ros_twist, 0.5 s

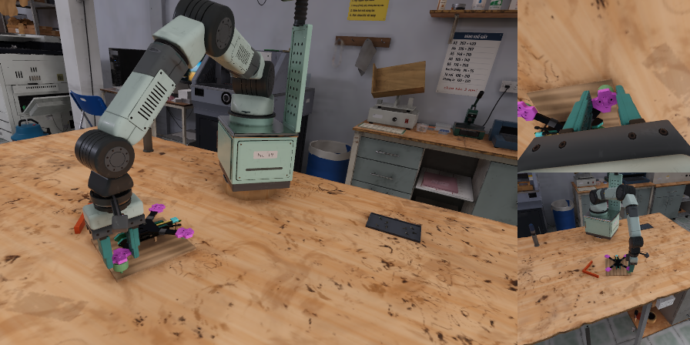R 382 390 817, -2 -6 -100, 91 42 -4, 41. Camera 286 953 1220, -29 -88 -37, -96 29 7

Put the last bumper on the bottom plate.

twist: {linear: {x: -0.001, y: -0.002, z: -0.006}, angular: {x: 0.11, y: -0.04, z: -0.01}}
gripper: {position: 0.031}
